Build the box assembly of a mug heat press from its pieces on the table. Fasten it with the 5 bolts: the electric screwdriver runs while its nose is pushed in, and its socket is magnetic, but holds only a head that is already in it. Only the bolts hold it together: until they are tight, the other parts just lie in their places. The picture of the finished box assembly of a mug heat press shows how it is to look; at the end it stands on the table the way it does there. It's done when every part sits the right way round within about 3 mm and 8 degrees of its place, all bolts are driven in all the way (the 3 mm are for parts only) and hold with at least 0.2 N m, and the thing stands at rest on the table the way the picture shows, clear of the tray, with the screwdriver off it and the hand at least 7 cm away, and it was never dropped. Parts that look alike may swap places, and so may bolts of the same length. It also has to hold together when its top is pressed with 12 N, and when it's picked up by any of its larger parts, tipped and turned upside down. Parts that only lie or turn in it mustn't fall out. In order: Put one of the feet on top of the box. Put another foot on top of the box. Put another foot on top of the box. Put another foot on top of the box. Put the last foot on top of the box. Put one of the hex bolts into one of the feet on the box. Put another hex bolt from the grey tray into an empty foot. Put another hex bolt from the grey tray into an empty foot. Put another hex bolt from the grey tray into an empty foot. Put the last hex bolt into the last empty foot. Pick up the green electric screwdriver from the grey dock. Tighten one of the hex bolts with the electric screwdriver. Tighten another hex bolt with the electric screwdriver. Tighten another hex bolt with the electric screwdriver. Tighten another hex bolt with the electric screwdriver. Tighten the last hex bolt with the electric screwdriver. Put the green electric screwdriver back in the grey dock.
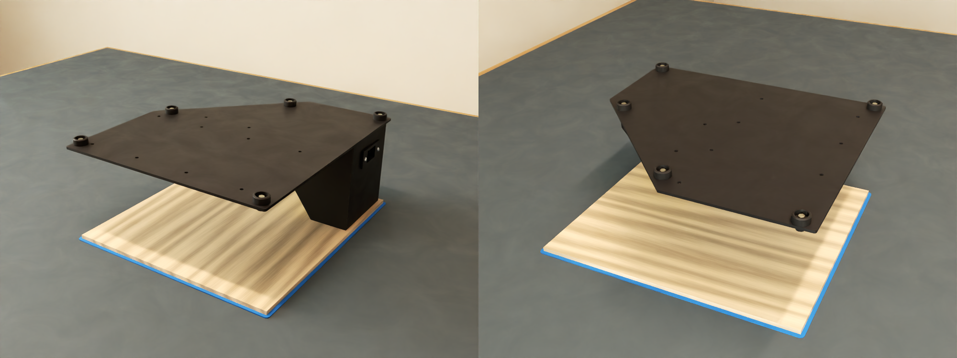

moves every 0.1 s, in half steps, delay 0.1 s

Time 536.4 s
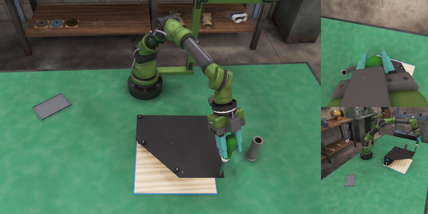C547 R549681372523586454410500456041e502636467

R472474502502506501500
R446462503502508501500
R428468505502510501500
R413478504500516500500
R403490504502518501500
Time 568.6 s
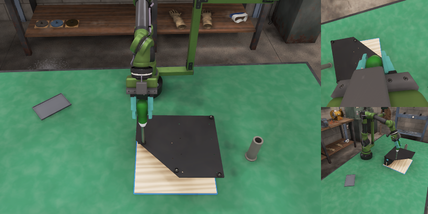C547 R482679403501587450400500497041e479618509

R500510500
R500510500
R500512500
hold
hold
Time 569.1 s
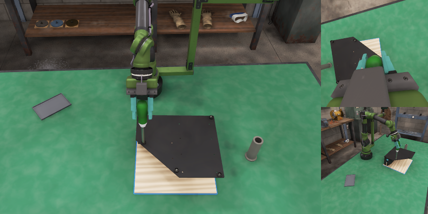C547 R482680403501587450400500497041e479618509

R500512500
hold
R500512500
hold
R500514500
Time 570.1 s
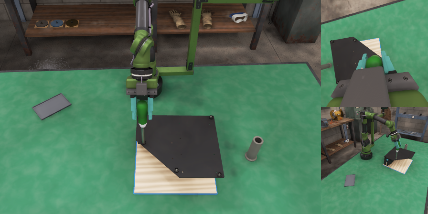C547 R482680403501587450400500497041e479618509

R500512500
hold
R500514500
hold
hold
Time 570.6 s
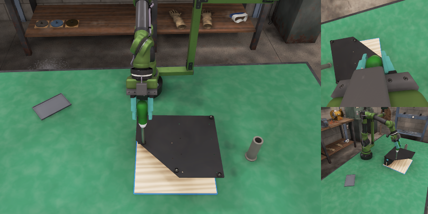C547 R482681403501587450400500497041e479618509

R500512500
hold
hold
R500512500
hold
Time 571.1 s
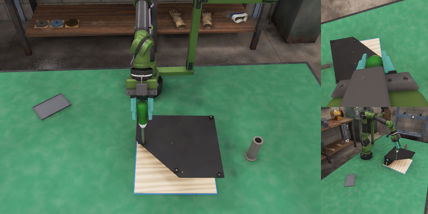C547 R482681403501587450400500497041e479618509

R500514500
hold
hold
hold
R500512500
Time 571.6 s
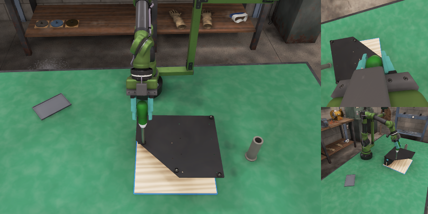C547 R482681403501587450400500497041e479618509

hold
hold
R500512500
R500514500
hold
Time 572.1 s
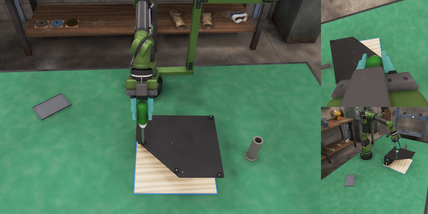C547 R482681403501587450400500497041e479618509

hold
R500512500
hold
hold
hold
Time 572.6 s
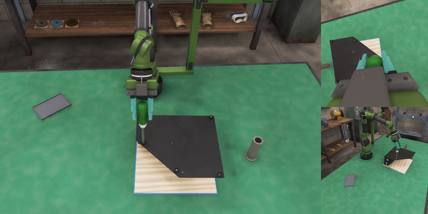C547 R482681403502587450400500497041e479618509

hold
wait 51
R500506500
R502498501
R500482507
R497470518
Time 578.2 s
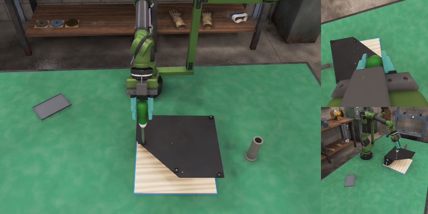C547 R482680403501587450400500497040e479618509

R491458540503502500500
R486462564503504500500
R485476583500506500500
R485492593500506500500e501514592
R488504585503504500500
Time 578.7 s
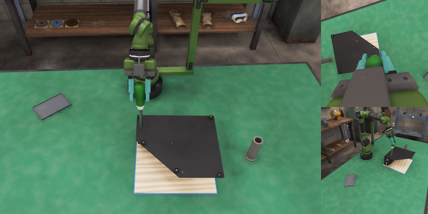C547 R479673419500587451400500500041e478619522

R491508567
R494510543502502501500
R495510521
R497506508
hold
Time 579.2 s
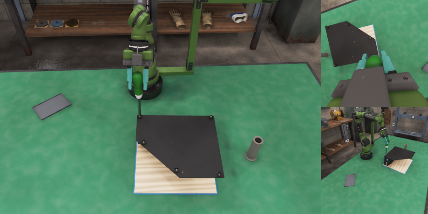C547 R477675432498588453400500503041e478623537

hold
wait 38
R500502503
R503506507
R503508507
R502512504
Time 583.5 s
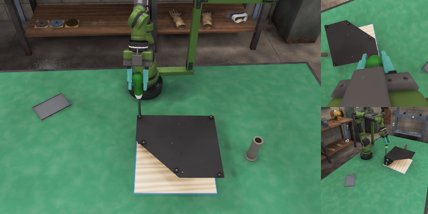C547 R477676433499588453400500503041e478623538

R499512502
R500506500
R500502500
R500502500
hold
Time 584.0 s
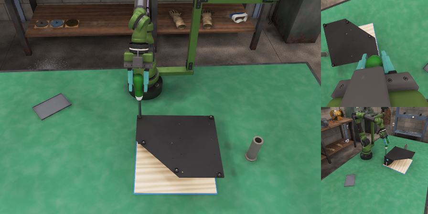C547 R477679433498588452400500503041e478623538

hold
R501502498
R503500500
R502500501
R500500503
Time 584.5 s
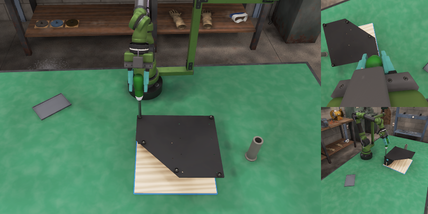C547 R478679433498588453400499503041e478623538

R498500503
hold
R498500499
R498500496
R500500497500500500500
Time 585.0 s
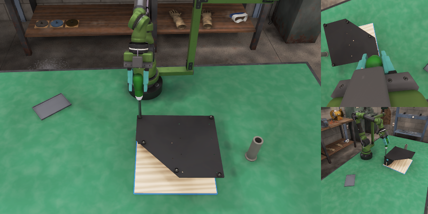C547 R477679433499588452400500503041e478623539

R501500498
R502500501
R502498504
R501498506
R498500503
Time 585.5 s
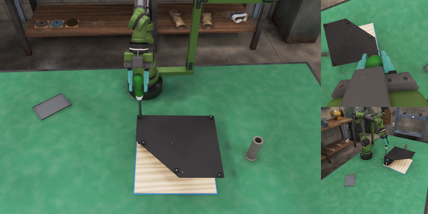C547 R478679434499588452400500503041e478623539

R494500501
R496500499
R500500497
R502502497
R502500497
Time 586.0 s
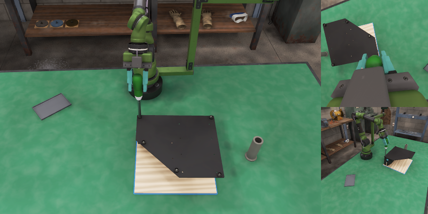C547 R477679434499588453400500503041e478623539

R503500500
R503500502
R502500504
R499500502
R497500500
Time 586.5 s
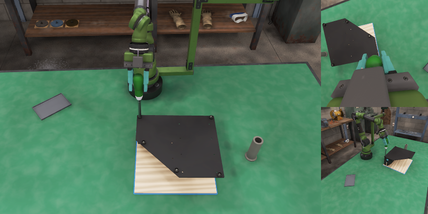C547 R477679434498588452400499503041e478624539

R498500499
R501500498
hold
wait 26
R500504500
R500508500
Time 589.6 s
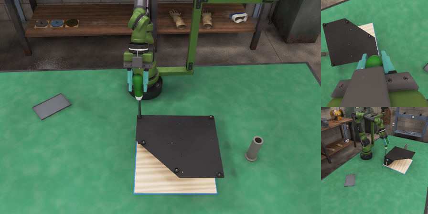C547 R477679434499588452400500503041e478623539

R500510500
R500510500
hold
R500510500
hold
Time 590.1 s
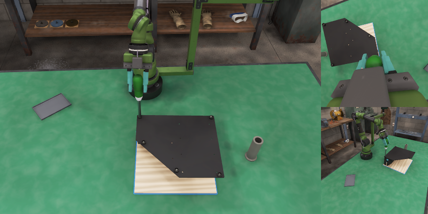C547 R477680434499588452400500502041e478623539

R501510498
R501512498
hold
hold
hold
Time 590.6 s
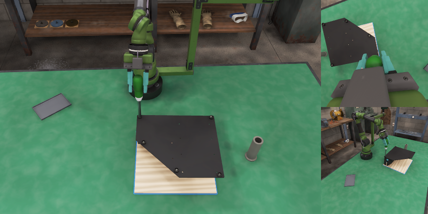C547 R477680434499588453400500503041e478623539

hold
R500512500
hold
hold
hold
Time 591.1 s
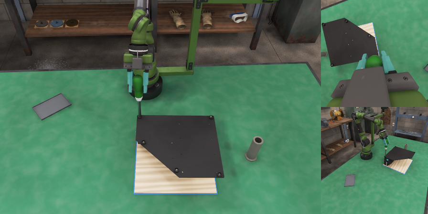C547 R477680434499588452400500502041e478623539

hold
R500512500
hold
hold
hold
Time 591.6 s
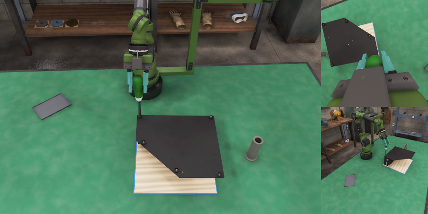C547 R477680434499588452400500502041e478623539

R500512500
hold
hold
hold
R501512498
